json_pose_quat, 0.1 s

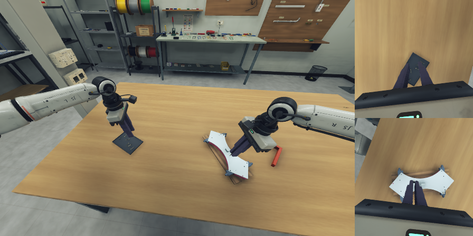R 424 -254 90, 1 21 -98, 99 14 4, 6. L 538 236 96, 0 -10 -99, -99 -12 1, 30. Base. Head 0 44. Camera 152 0 566, 72 0 -69, 0 -100 0
{"right": {"position": [0.424, -0.254, 0.090], "rotation": [0.065, -0.651, -0.752, -0.083], "gripper": 0.006}, "left": {"position": [0.538, 0.236, 0.096], "rotation": [0.038, 0.749, -0.661, 0.034], "gripper": 0.030}, "base": [0.000, 0.000, 0.000], "head": [-0.002, 0.766]}

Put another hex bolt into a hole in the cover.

{"right": {"position": [0.407, -0.299, 0.087], "rotation": [0.021, -0.642, -0.766, -0.029], "gripper": 0.000}, "left": {"position": [0.548, 0.277, 0.075], "rotation": [0.014, 0.760, -0.650, 0.013]}}
